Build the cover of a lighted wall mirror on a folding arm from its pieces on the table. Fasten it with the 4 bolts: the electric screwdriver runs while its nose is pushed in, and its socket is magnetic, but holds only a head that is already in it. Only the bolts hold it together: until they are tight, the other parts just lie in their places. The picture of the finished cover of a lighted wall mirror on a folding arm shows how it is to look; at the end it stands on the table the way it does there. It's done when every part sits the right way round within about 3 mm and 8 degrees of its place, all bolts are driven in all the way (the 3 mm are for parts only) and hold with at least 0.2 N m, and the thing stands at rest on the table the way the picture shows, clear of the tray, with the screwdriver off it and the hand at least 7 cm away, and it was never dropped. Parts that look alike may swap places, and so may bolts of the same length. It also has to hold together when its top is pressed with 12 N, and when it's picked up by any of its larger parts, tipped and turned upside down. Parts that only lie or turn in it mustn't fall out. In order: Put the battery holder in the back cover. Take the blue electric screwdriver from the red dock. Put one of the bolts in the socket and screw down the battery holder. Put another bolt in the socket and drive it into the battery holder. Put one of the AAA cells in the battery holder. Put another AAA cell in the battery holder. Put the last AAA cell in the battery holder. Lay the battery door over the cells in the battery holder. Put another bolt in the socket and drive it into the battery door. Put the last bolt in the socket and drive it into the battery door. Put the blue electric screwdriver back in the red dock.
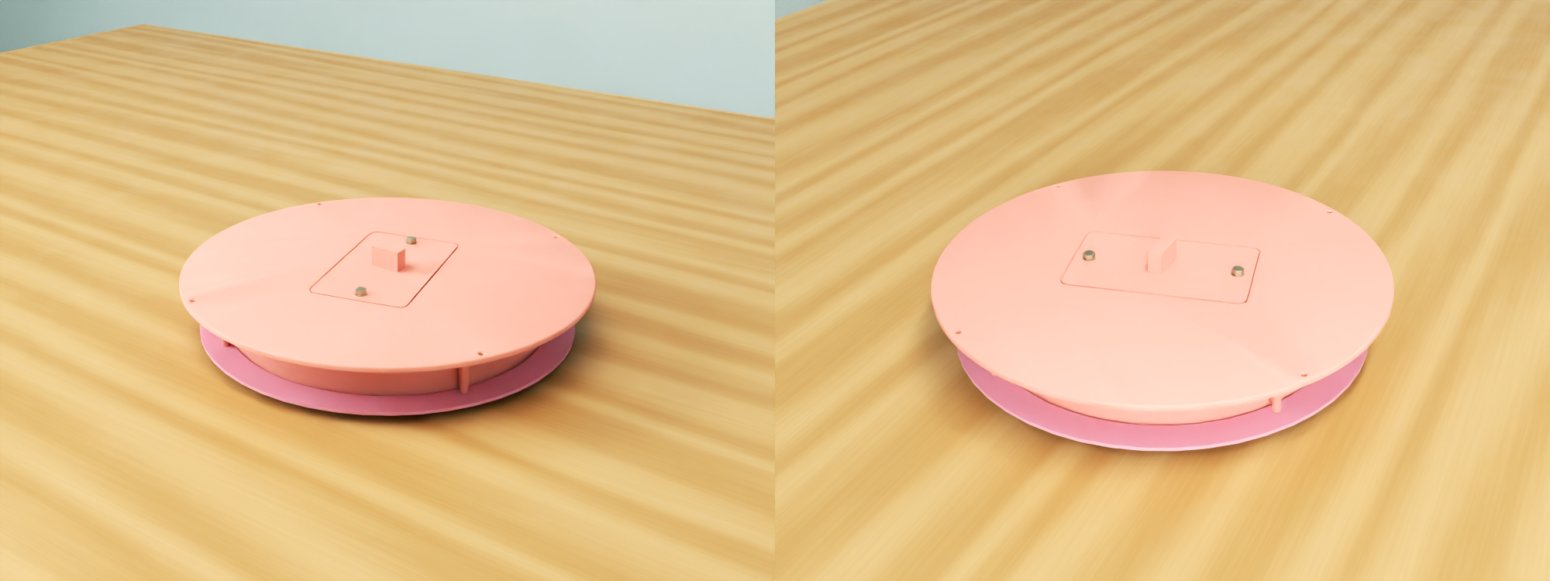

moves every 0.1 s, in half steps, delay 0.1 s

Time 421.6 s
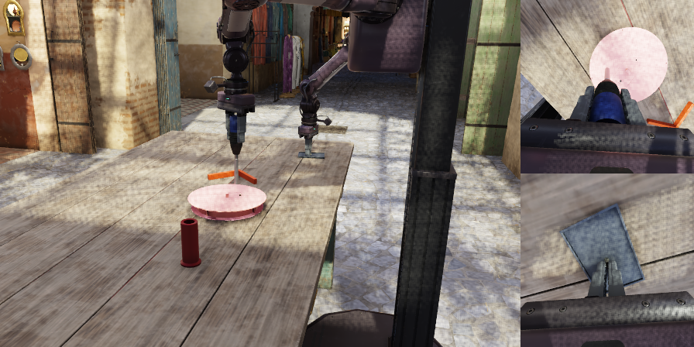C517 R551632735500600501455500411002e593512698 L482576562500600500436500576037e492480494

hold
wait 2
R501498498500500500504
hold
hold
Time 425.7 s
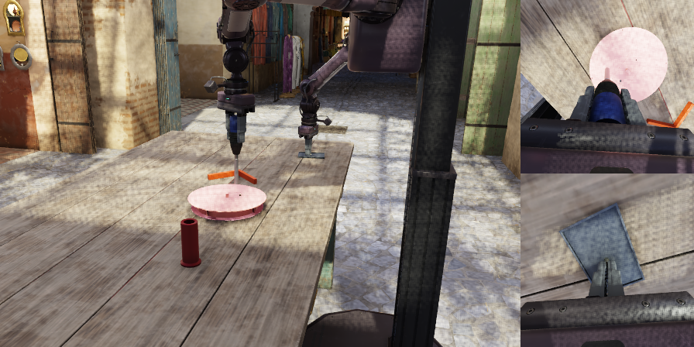C517 R551632735500600501455500411002e594512699 L482577563500600500434500576037e491481495

R502480496500498500500 L521498541500480500500
R499478488498490499500 L526498557500472500500e482494563
R497478476499478497500 L535500571500464500500e481490578
R494482460499464497500e507484508 L540500578500460500500
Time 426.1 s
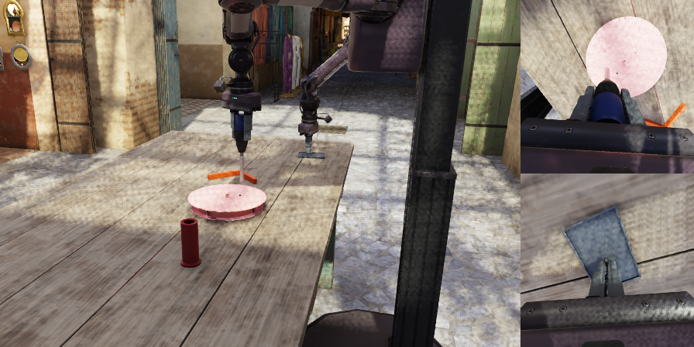C517 R551628733500600500460500408002e595508699 L487577573500600499422500563037e488480508

R493488442500452496500 L542502582500460500500e490508586
R494490431498442495500 L540500578500462500500e496490588
R492486430499436493500e496490500 L532494567502466501500
R494490426499434493500 L528496554502472501500
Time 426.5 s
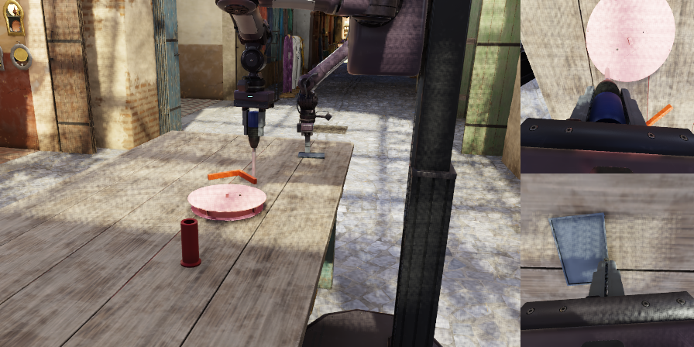C517 R549626721504600501498501400002e597505701 L496578591500600499407501537037e487480525

R490492425501434494500 L520498535502480501500
R490492425504434493500 L513500518501488498500
R491490427504434493500 L505496507
R491490427503434495500
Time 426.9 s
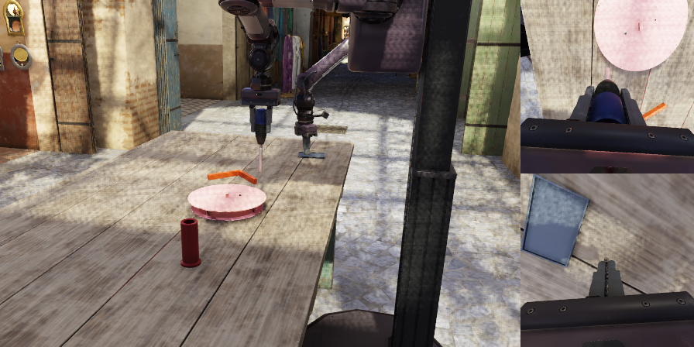C517 R547624705508600505548501412002e596505701 L500578599501600500403501525037e488482531

R490490429505436496500
R489492428505434496500
R488494430505434496500
R486494429506434497500
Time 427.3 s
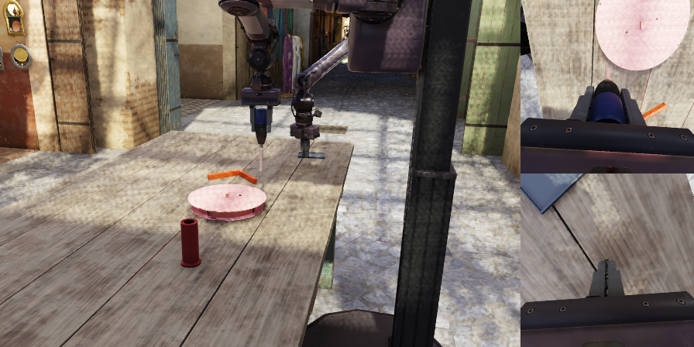C517 R544623690507599512585500447002e593507700 L500578599501600500403501525037e488482531

R485492426508434498500
R486492424507434499500
R486490429506436501500
R488492430506436501500e477516492
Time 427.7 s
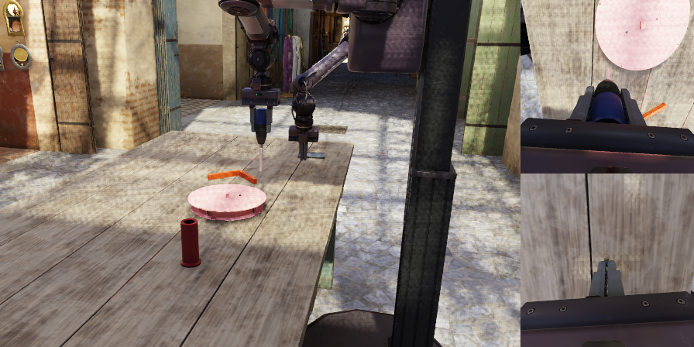C517 R540622675501598519600500495002e590512699 L499578599501600500403501525037e488482531

R487492427508434502500
R485492426508434502500
R486492424505434503500
R484494424504434505500
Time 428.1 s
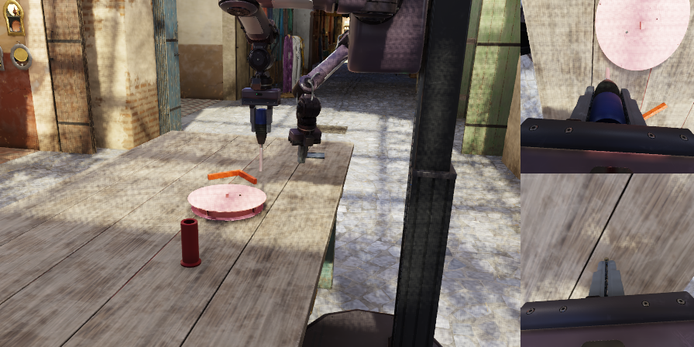C517 R536620659489597522590500544002e585515697 L500578599501600500403501525037e488482531

R484494424506434506500
R483494425506434506500
R483492425503434506500e469498495
R485492422502432505500
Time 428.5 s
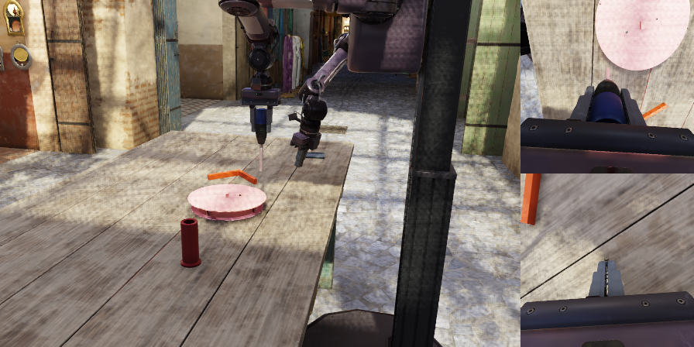C517 R532619643476595517557500582002e580517695 L500578599501600500403501525037e488482531

R485490422501432507500
R487490418501434507500
R488492421501434507500
R489496424500434509500
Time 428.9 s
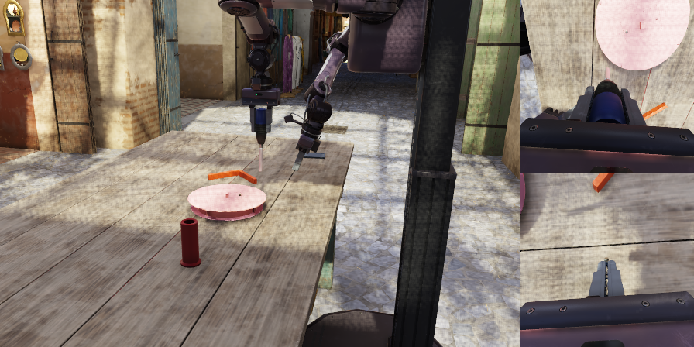C517 R528617625466594503510501599002e572517693 L500578599501600500403501525037e488482531

R486498424498438512500
R479498430496448520500
R469498438490460531500
R461498450483474541500e503526486
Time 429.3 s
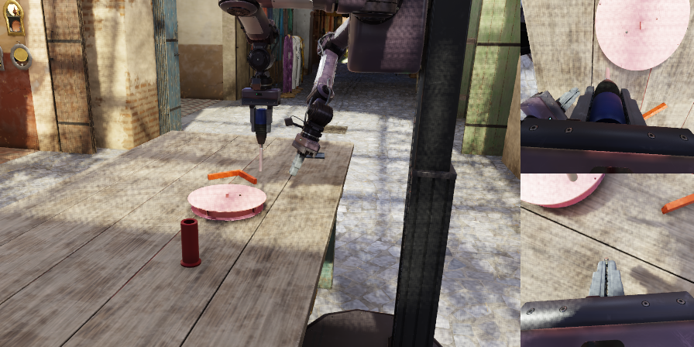C517 R523617610457589484468501595002e563517690 L500578599501600500403501525037e488482531

R455500462478488550500e534552482
R452500475477496556500e542568473
R448500479475500559500
R449500477472502560500
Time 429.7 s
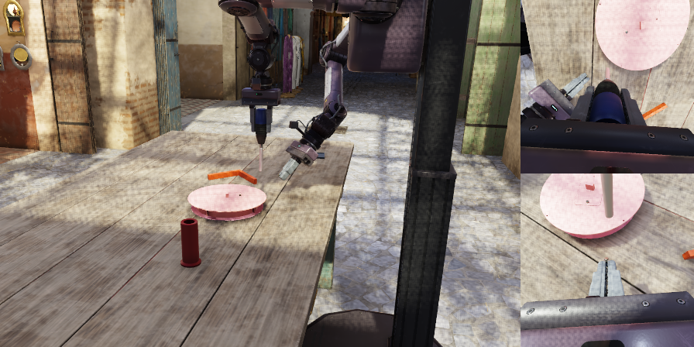C517 R512617602430564467458501591002e569530684 L500578599501600500403501525037e488482531

R453498477475502555500
R463498480480502546500
R476498485485500533500
R490498490491500520500
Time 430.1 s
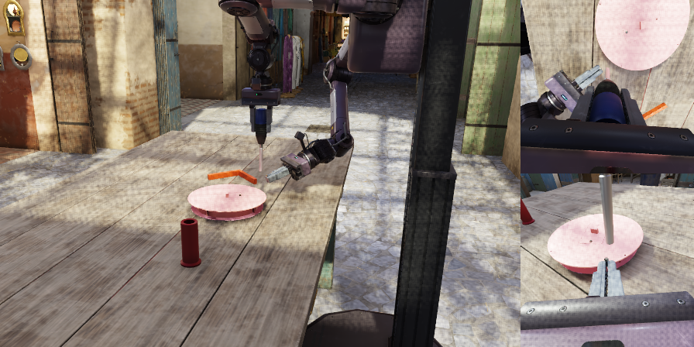C517 R503617598412527460459500591002e571543671 L499578599501600500403501525037e488482531

R497498496495502509500
R501500498
R500500500500500500500
hold
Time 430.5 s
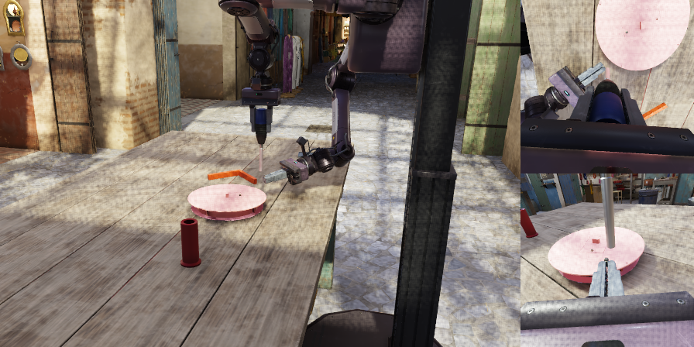C517 R502616597411520460459500591002e571544668 L500578599501600500403501525037e488482531

hold
hold
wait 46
L504498497
L504500497
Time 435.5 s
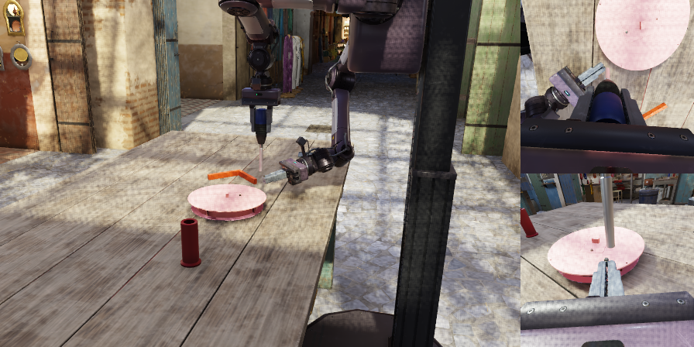C517 R502616597411520460459500591002e571544668 L500578599501600500403501525037e488482531

L506502497
L510504494
L511506492
L508508493
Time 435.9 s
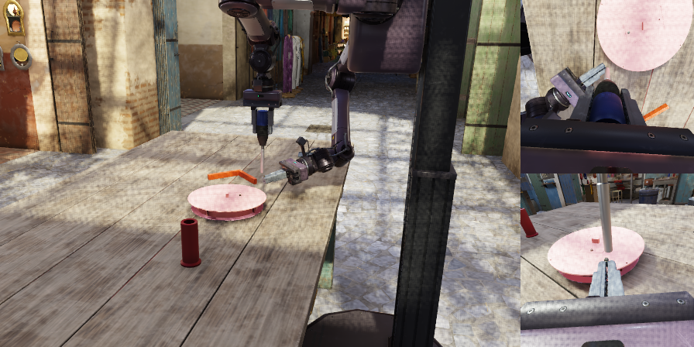C517 R502616598411520460459500591002e571544668 L501579598501600500403501525037e488483531

L507506495
L505504498
L503502499
hold
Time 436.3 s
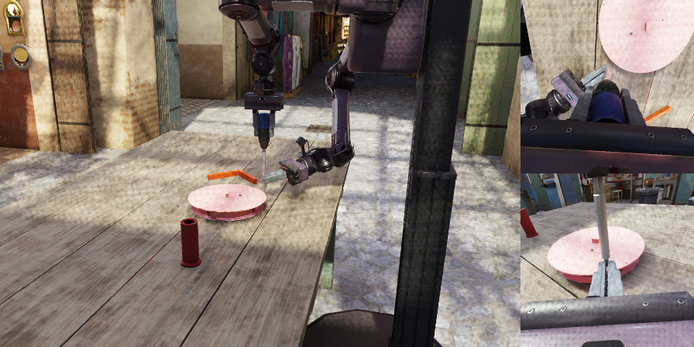C517 R502616597411520460459500591002e571544668 L502581598501600500403501525037e488484531

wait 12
L501500498
L502502496
L502500496499494502500
R501496498 L503500495499486502500
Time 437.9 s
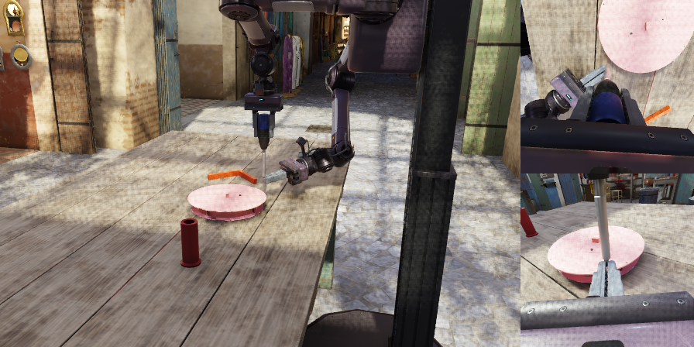C517 R502617597411521460459500591002e571544668 L502582597501600500403501524037e488484531

L504498497500476500500
L505498498500466500500
L504500500500464500500
L502500501500464500500
